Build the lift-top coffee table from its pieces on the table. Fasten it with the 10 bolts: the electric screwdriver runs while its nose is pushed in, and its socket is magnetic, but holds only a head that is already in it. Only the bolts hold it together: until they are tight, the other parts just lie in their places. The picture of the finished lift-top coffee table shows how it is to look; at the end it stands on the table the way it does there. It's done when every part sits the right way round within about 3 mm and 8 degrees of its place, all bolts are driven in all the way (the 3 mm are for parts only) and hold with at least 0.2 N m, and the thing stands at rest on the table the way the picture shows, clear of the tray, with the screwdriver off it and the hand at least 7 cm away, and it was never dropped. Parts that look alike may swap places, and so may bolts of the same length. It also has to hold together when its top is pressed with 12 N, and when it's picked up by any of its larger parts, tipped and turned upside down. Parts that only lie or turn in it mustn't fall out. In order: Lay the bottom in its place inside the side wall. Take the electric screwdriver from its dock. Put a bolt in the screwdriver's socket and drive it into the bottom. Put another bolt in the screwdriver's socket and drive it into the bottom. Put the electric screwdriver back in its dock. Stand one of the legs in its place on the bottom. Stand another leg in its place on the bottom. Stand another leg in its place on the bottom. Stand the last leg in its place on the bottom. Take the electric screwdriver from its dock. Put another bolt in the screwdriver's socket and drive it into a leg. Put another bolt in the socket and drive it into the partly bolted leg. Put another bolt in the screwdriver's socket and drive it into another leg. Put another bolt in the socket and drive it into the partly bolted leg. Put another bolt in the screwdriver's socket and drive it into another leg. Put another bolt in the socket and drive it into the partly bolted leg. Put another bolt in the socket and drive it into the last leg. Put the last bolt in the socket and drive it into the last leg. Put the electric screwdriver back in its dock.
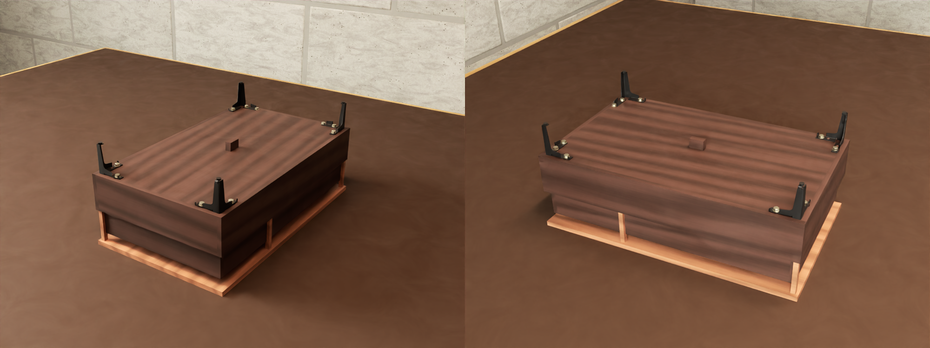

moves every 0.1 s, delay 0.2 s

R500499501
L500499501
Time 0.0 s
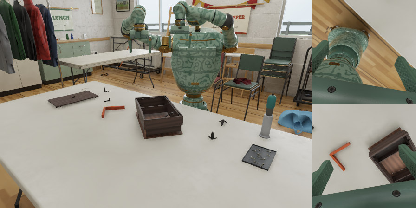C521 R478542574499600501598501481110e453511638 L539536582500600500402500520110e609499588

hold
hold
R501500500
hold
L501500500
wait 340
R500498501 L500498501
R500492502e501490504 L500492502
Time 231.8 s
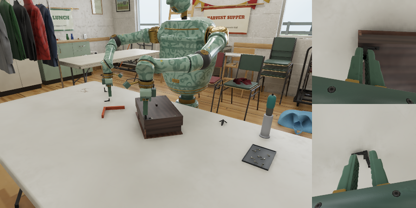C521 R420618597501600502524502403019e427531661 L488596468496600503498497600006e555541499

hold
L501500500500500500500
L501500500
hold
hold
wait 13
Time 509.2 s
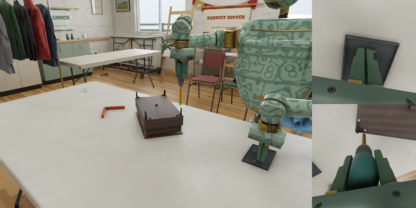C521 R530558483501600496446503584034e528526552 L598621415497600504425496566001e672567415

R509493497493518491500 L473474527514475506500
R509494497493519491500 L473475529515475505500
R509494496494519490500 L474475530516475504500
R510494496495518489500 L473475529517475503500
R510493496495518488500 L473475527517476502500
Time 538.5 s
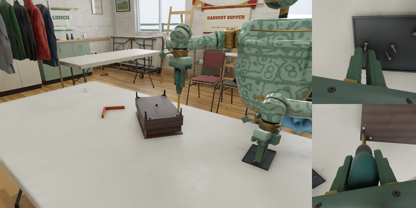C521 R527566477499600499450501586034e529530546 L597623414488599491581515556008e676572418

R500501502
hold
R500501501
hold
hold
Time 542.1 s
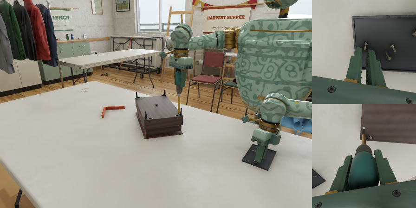C521 R527566477499600499450500586034e529530547 L597623414488599491581515556008e676572418

R500499500
hold
R501499500
R502499501
R501499502
hold
R499499500
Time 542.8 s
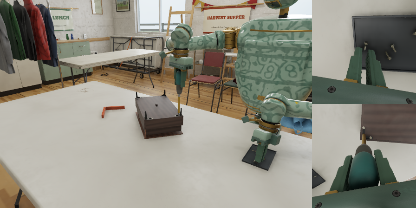C521 R528567477499600499450500586034e529530547 L597623414488599491581515556008e676572418

R500499498
R501500498
R502501500
R501501502
R501502502
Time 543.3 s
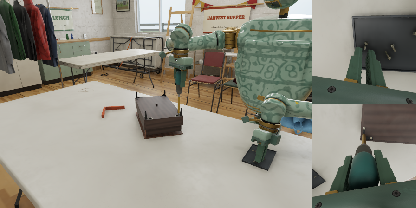C521 R527566476499600499450500586034e529530546 L597623414488599491581515556008e676572418

hold
R501498501
hold
hold
R500499501
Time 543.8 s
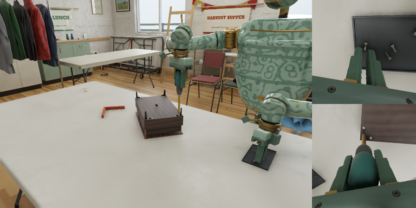C521 R528567477499600499450501586034e529530547 L597623414488599491581515556008e676572418

hold
hold
hold
hold
hold
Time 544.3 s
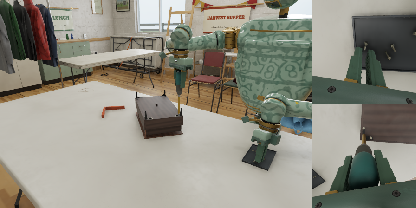C521 R528567477499600498450501586034e529530547 L597623414488599491581515556008e676572418

hold
hold
hold
hold
hold
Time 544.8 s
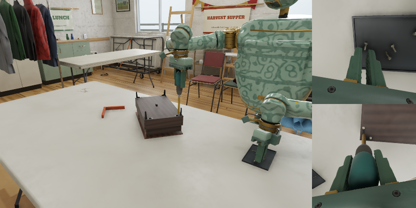C521 R528567477499600499450501586034e529530547 L597623414488599491581515556008e676572418

hold
hold
hold
hold
hold
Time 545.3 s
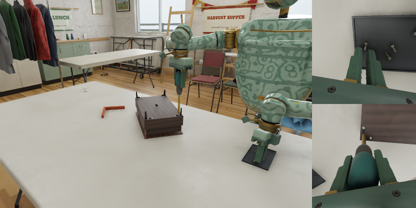C521 R528567477499600498450501586034e529530547 L597623414488599491581515556008e676572418

hold
hold
hold
hold
hold
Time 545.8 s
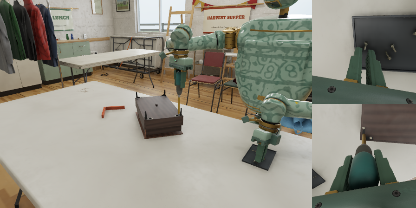C521 R528567477499600498450501586034e529530547 L597623414488599491581515556008e676572418

hold
hold
hold
hold
hold
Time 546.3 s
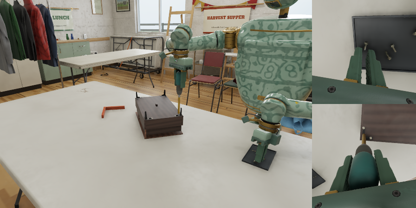C521 R528567477499600498450501586034e529530547 L597623414488599491581515556008e676572418

hold
hold
hold
hold
hold
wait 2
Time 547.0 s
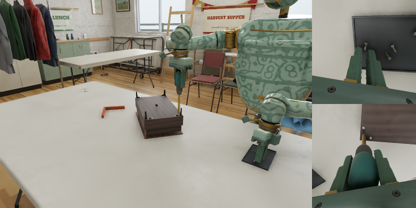C521 R528567477499600498450501586034e529530547 L597623414488599491581515556008e676572418

hold
hold
hold
hold
hold
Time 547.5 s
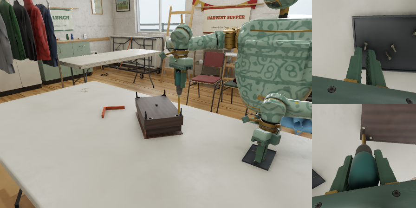C521 R528567477499600498450501586034e529530547 L597623414488599491581515556008e676572418

hold
hold
hold
hold
hold
